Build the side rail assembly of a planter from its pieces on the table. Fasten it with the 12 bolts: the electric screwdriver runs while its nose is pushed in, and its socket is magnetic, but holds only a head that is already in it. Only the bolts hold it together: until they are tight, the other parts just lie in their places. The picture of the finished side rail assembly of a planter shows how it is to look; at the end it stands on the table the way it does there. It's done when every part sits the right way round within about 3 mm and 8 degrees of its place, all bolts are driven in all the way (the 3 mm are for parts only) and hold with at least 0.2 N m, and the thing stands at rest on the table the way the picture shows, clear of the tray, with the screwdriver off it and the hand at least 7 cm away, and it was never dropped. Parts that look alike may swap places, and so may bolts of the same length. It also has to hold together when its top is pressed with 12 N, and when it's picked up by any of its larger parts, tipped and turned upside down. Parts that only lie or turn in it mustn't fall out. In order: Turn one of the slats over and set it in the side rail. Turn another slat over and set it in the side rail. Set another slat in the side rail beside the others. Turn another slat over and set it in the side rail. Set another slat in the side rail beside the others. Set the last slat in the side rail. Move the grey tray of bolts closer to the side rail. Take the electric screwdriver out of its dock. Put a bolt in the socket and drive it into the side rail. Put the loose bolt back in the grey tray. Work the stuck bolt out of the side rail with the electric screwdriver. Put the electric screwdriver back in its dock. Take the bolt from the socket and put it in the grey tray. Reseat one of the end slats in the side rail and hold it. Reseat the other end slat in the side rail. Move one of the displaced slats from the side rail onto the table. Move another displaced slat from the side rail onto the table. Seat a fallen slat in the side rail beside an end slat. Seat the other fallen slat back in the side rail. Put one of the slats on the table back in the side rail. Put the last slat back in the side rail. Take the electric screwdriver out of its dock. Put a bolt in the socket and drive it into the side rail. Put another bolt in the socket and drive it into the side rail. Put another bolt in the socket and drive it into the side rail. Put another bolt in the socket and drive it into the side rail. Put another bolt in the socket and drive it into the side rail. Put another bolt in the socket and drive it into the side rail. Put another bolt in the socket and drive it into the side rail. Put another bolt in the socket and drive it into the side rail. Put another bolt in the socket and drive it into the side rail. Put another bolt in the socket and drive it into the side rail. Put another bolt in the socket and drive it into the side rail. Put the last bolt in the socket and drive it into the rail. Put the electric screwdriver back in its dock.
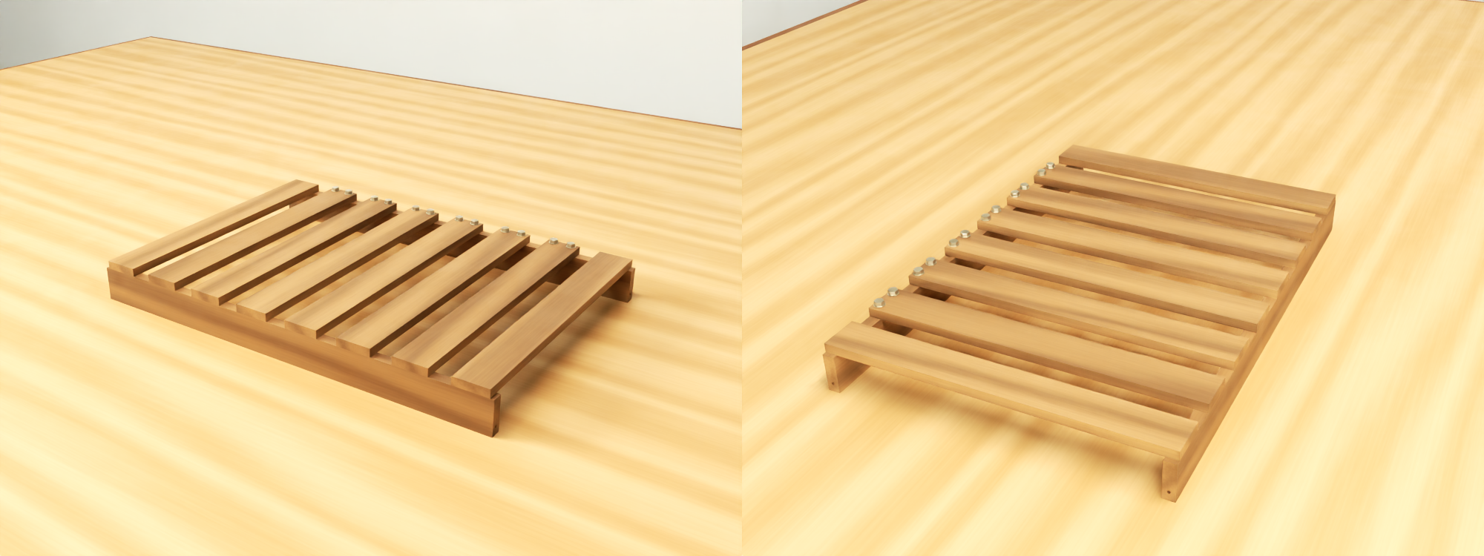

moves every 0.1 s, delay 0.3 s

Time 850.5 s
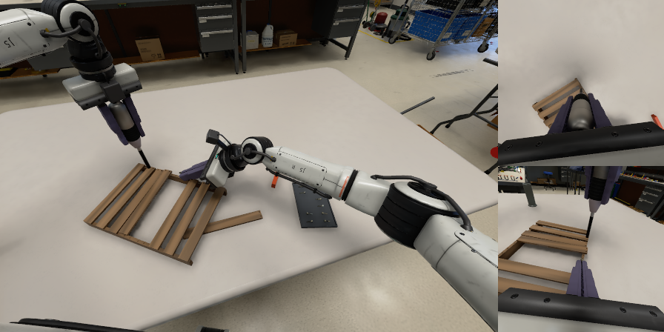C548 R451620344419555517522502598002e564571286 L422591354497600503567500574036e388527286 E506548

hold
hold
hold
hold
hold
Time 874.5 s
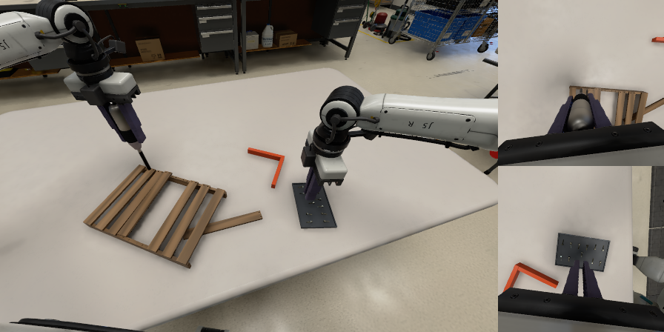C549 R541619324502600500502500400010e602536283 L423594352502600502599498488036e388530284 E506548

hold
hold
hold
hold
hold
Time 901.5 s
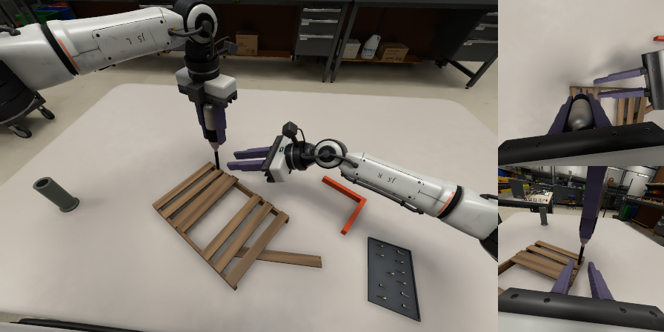C548 R487607348416543534538502592030e597569274 L476591353501600500586499449036e418526304 E506548

R483508507
R484508505
R487506504
R490506503
R492505503
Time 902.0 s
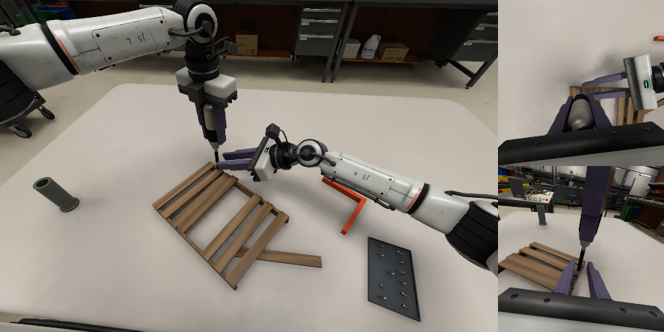C548 R478612352416543533537502593030e589572278 L476591353501600500586499449036e419526304 E506548

R493504503
R495502503
R497502501
R498501501
hold
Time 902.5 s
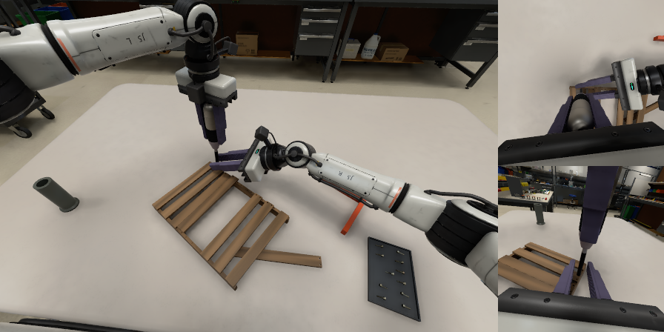C548 R473614354416543533537502593030e582573279 L476591353501600500586499449036e419526304 E506548

hold
R501500500501500500470
hold
R500500500500500500500
hold
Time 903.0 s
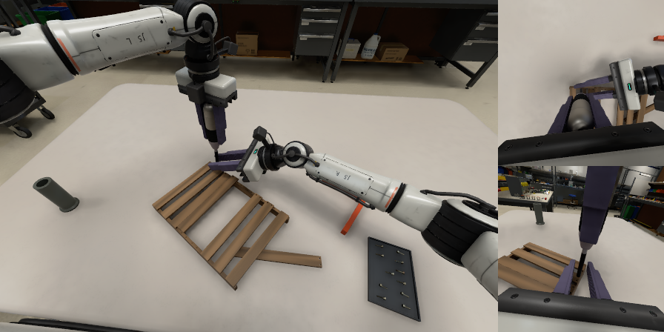C548 R472615354416543533537502593030e581574280 L476591353501600500586499450036e419526304 E506548

hold
hold
hold
hold
hold
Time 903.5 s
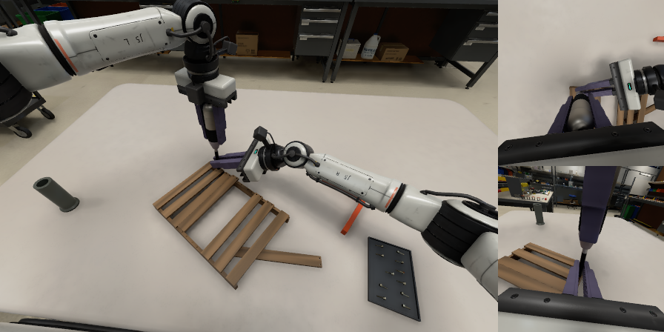C548 R472615354416543532537503593010e581574280 L476591353502600501586499450036e418526304 E506548

hold
hold
hold
L500500499
hold
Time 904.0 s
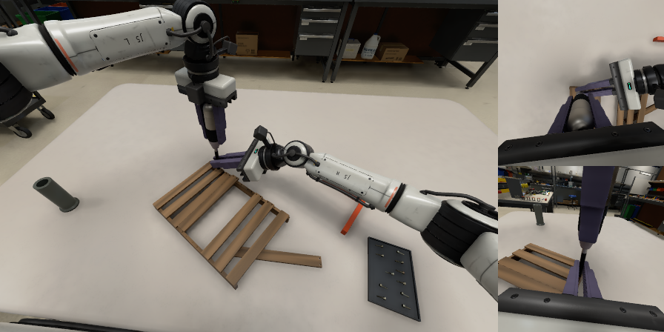C548 R472615354415543532537504593010e581574280 L476591353501600501586499450036e418526304 E506548

hold
R500500500 L500500499498500500500
R500500499502499499500
R500501499502496499500
R499501499502492499500
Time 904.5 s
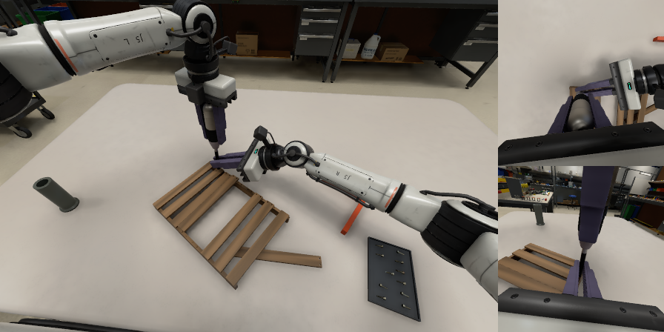C548 R472615354415543532537504593010e581574280 L476591353501600501586499449036e418526304 E506548

R499501499502490499500
R498501499503489498500
R498501499503489498500
R499501499502489499500
R499501499502490499500
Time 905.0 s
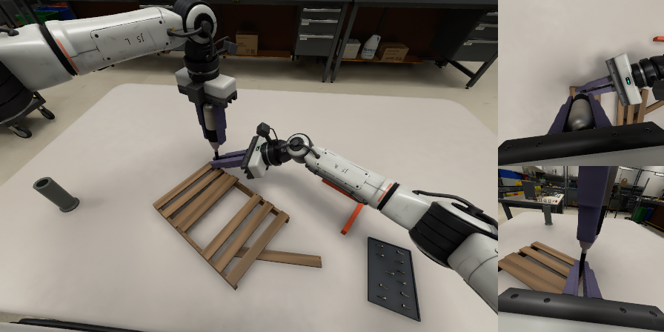C548 R472615353412542521525504597010e577576280 L476591353501600501586499449036e418526304 E506548

R499501499502492499500
R499501499502495499500
hold
hold
hold
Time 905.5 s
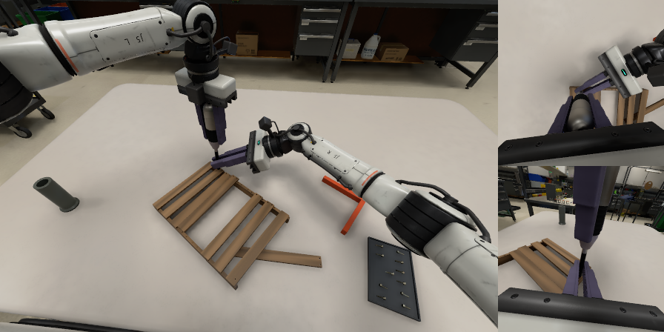C548 R472615353409542506508503600010e568573283 L476591353501600501586499449036e418526304 E506548

hold
hold
hold
hold
hold
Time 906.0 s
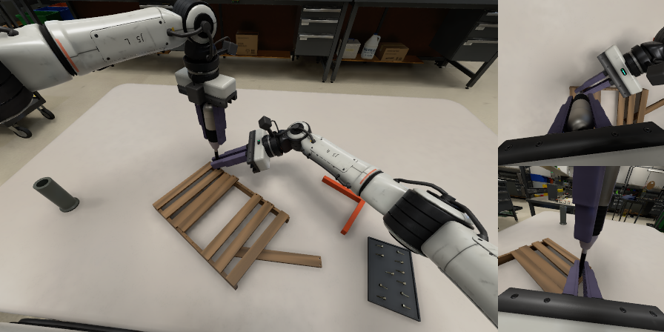C548 R472615353409542504506503600010e567573284 L476591353501600501586499449036e418526304 E506548

hold
hold
hold
hold
hold
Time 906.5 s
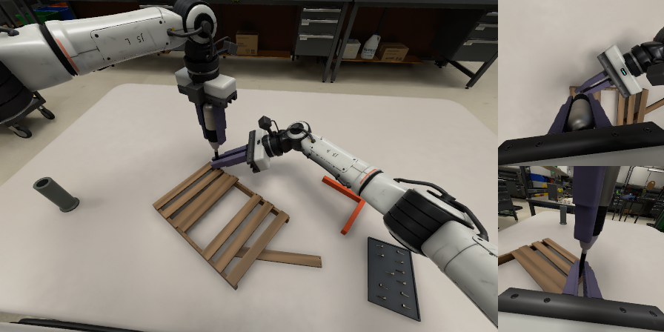C548 R472615353409542504506503600010e567573284 L476591353501600501586499449036e418526304 E506548

hold
hold
hold
hold
hold
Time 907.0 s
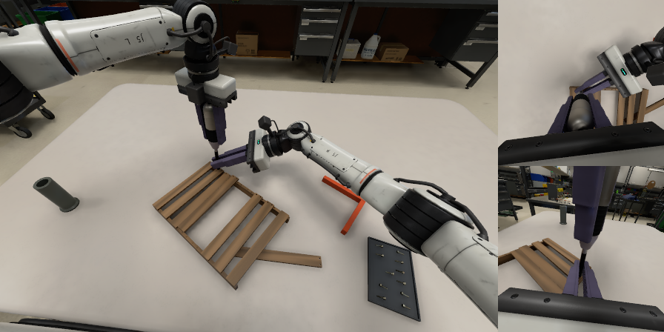C548 R472615353410542504506503600010e567573284 L476591353501600501586499449036e418526304 E506548

hold
hold
hold
hold
hold
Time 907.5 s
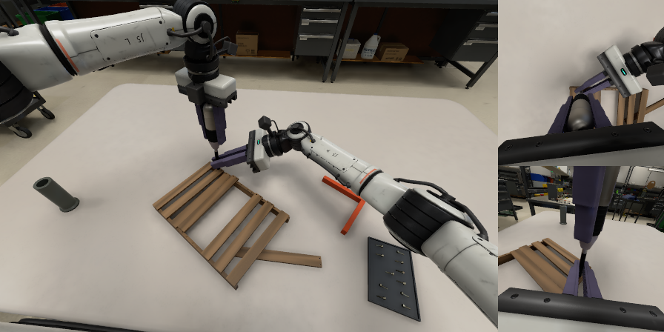C548 R472615353410542504506503600010e567573284 L476591353501600501586499449036e418526304 E506548

hold
hold
hold
hold
hold
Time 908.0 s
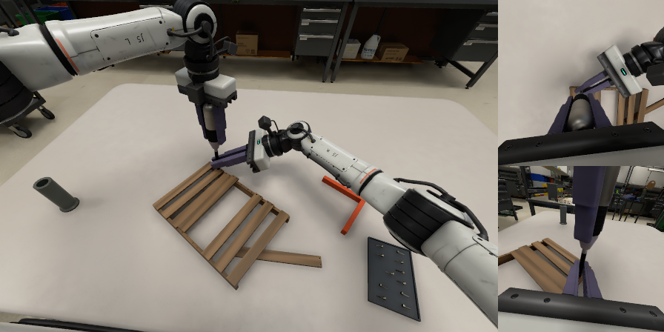C548 R472615353410543504506503600010e567573284 L476591353501600501586499449036e418526304 E506548

hold
hold
hold
hold
hold
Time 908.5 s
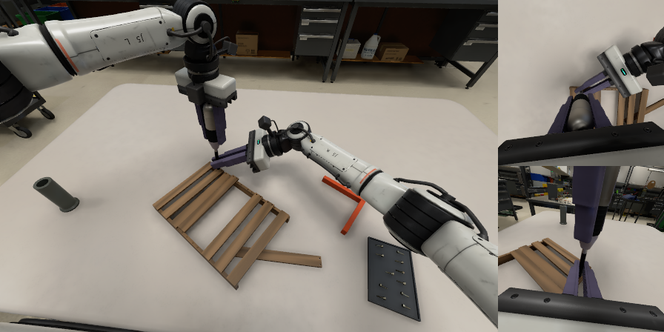C548 R472615353410542504506503600010e567573284 L476591353501600501586499449036e418526304 E506548

hold
hold
hold
hold
hold
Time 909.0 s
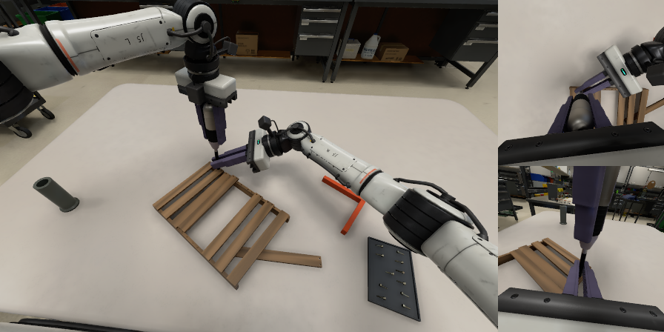C548 R472615353410543504506503600010e567573284 L476591353501600501586499449036e418526304 E506548

hold
hold
hold
hold
hold
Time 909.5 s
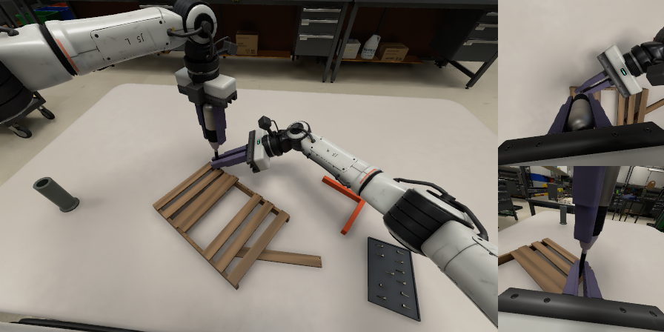C548 R472615353410542504506503600010e567573284 L476591353501600501586499449036e418526304 E506548

hold
hold
hold
hold
hold
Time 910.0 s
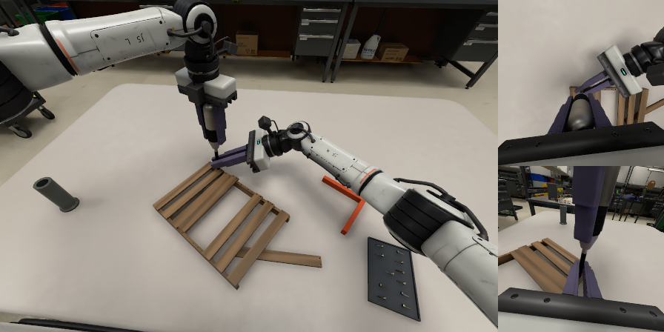C548 R472615353410543504506503600010e567573284 L476591353501600501586499449036e418526304 E506548

hold
hold
hold
hold
hold
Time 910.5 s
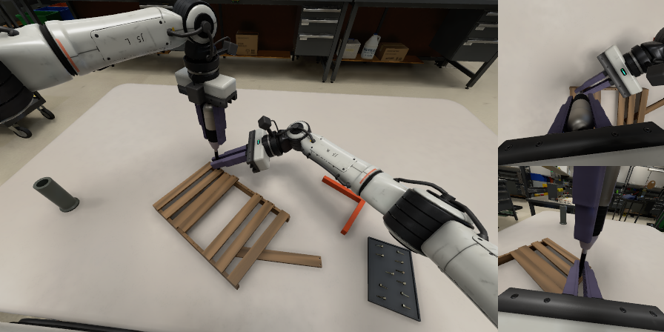C548 R472615353410542504506503600010e567573284 L476591353501600501586499449036e418526304 E506548

hold
hold
hold
hold
hold
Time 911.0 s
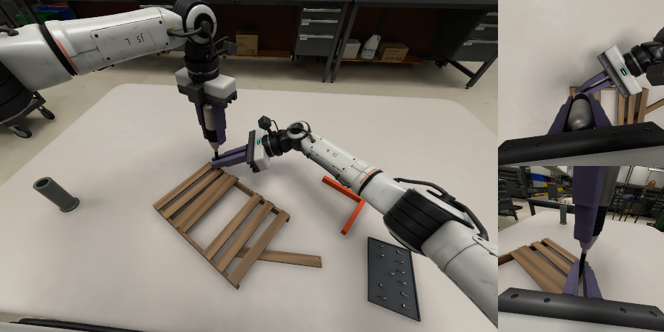C548 R472615353410543504506503600010e567572284 L476591353501600501586499449036e418526304 E506548

hold
hold
hold
hold
hold
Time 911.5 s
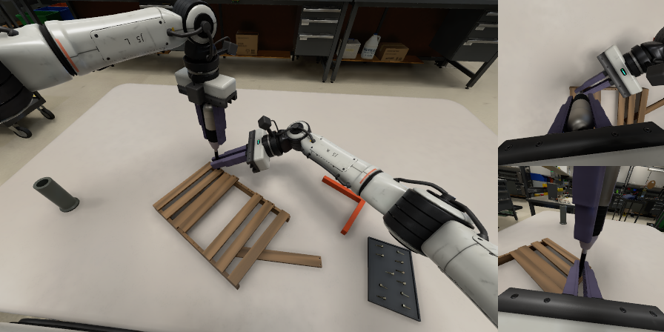C548 R472615353410543504506503600010e567572284 L476591353501600501586499449036e418526304 E506548

hold
hold
hold
hold
hold
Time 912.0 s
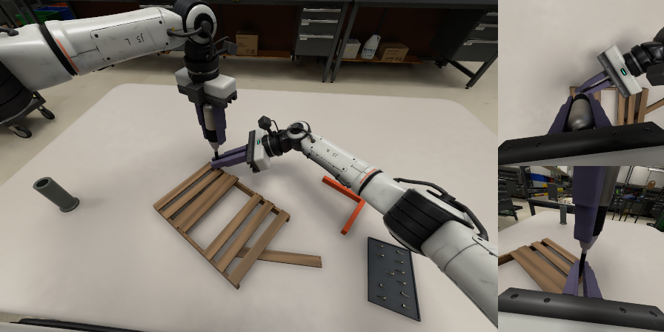C548 R472615353410542504506503600010e567573284 L476591353501600501586499449036e418526304 E506548

hold
hold
hold
hold
hold
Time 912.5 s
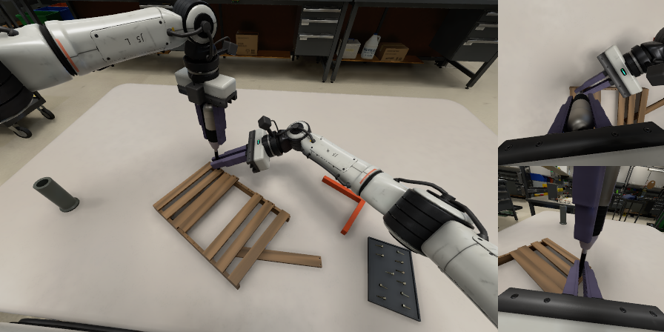C548 R472615353410542504506503600010e567573284 L476591353501600501586499449036e418526304 E506548

hold
hold
hold
hold
hold
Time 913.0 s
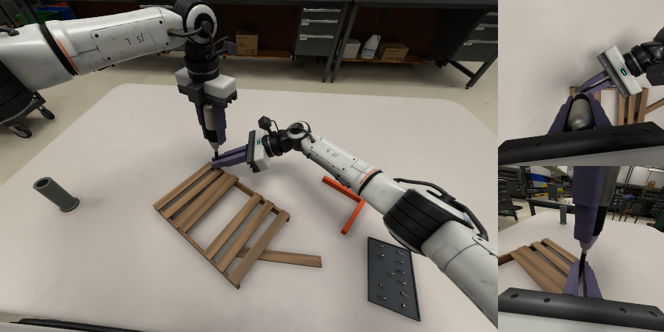C548 R472615353410542504506503600010e567573284 L476591353501600501586499449036e418526304 E506548

hold
hold
hold
hold
hold
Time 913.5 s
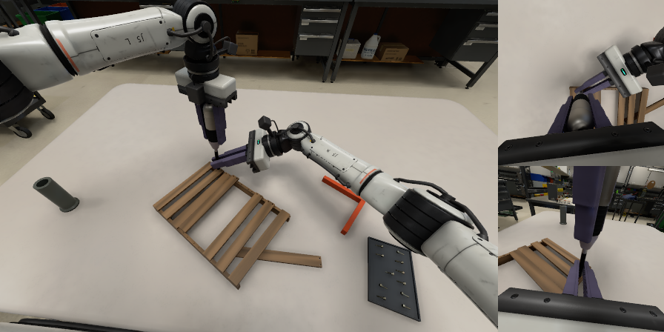C548 R472615353410542504506503600010e567573284 L476591353501600501586499449036e418526304 E506548

hold
hold
hold
hold
hold
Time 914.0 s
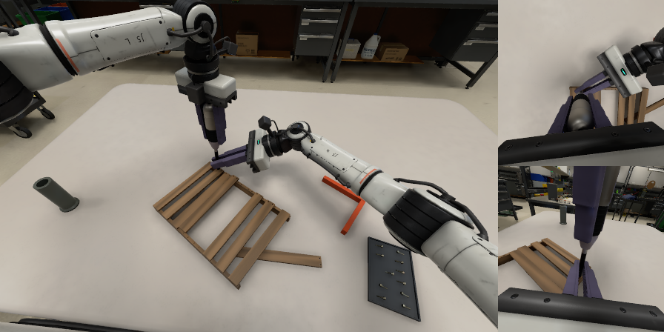C548 R472615353410542504506503600010e567573284 L476591353501600501586499449036e418526304 E506548

hold
hold
hold
hold
hold
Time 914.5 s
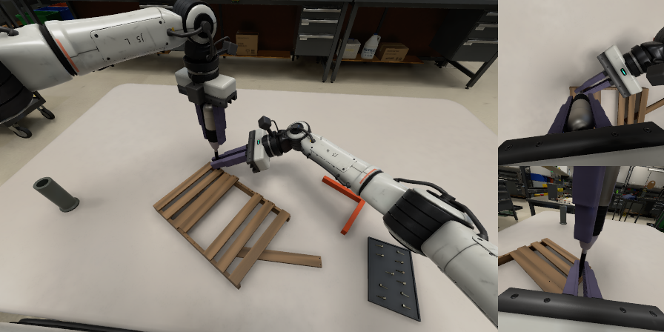C548 R472615353410542504506503600010e567573284 L476591353501600501586499449036e418526304 E506548

hold
hold
hold
hold
hold
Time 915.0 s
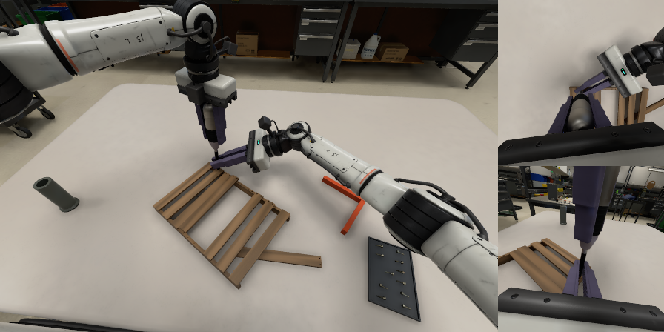C548 R472615353410542504506503600010e567573284 L476591353501600501586499449036e418526304 E506548

hold
hold
hold
hold
hold
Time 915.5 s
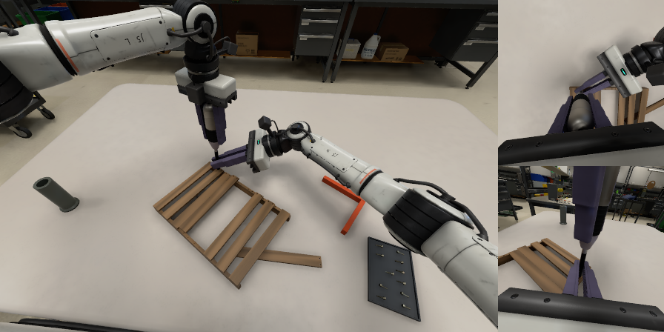C548 R472615353410542504506503600010e567573284 L476591353501600501586499449036e418526304 E506548

hold
hold
hold
hold
hold
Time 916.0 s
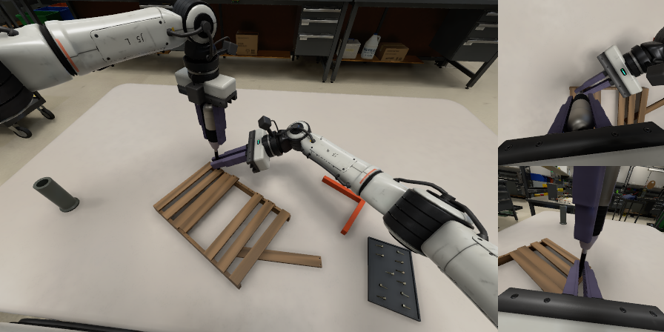C548 R472615353410542504506503600010e567573284 L476591353501600501586499449036e418526304 E506548

hold
hold
hold
hold
hold
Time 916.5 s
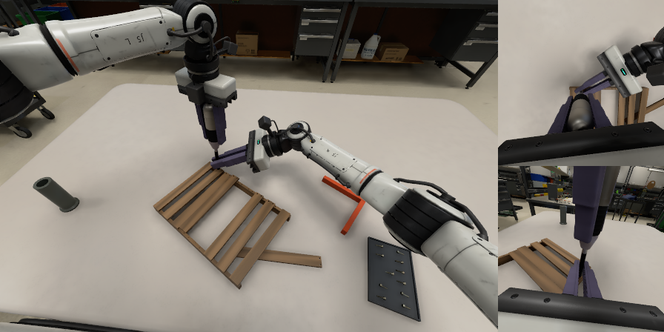C548 R472615353410542504506503600010e567573284 L476591353501600501586499449036e418526304 E506548

hold
hold
hold
hold
hold
